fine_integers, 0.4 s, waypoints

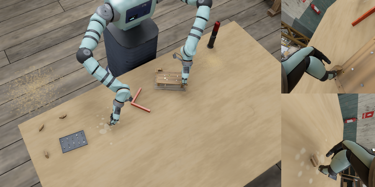R 579 -472 55, -25 -44 -86, 87 -50 0, 19, tips 13 17 104, 12 61 105, 5 37 63. L 604 24 106, 2 1 -100, -82 57 -1, 14, tips 13 -21 104, 13 -58 105, 6 -37 61. Base. Camera 1254 -688 1492, -44 27 -86, 53 85 0
57913,-47239,5471,24281,14041,-6611,1905,1280,1734,10398,1240,6126,10503,548,3671,6266,60361,2399,10628,-14381,27637,-9,1433,1289,-2079,10380,1304,-5828,10502,557,-3715,6142,0,0,0

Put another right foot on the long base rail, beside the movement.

58099,-47154,1277,24356,13899,-6590,1912,1293,1716,10397,1242,6133,10501,537,3646,6192,60339,2433,10649,-14378,27636,-3,1395,1304,-2059,10384,1303,-5819,10499,557,-3615,6236,0,0,0
